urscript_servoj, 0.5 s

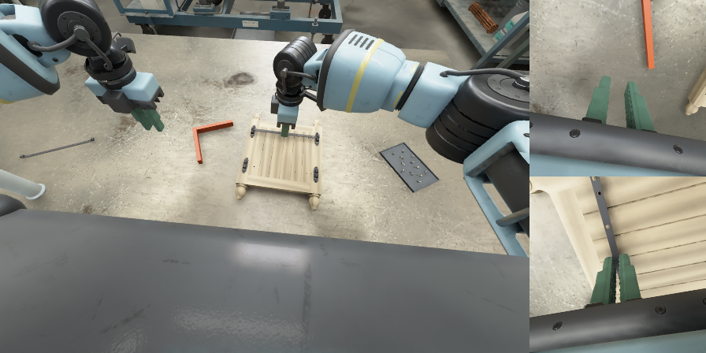R joints 113 8 -95 69 -94 82 154, 578 -18 810, 1 1 -100, -100 6 -1, 7. L joints 118 59 -85 110 -89 93 48, 480 301 909, -1 0 -100, -5 -100 0, 20. Torso joints 371. Base. Head 5 63. Camera 190 6 1253, 46 4 -89, 10 -100 0
servoj([1.9770, 0.1436, -1.6599, 1.1956, -1.6371, 1.4249, 2.6900]) # right
rq_move(240) # right
servoj([2.0632, 1.0273, -1.4921, 1.9256, -1.5584, 1.6304, 0.8414]) # left
rq_move(210) # left
set_torso([0.371])
set_base([0.000, 0.000, 0.0000])
set_head([0.0952, 1.0929])

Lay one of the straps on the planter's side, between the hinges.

servoj([1.9738, 0.1424, -1.6604, 1.1934, -1.6381, 1.4234, 2.6877]) # right
servoj([2.0634, 1.0278, -1.4920, 1.9267, -1.5587, 1.6305, 0.8420]) # left
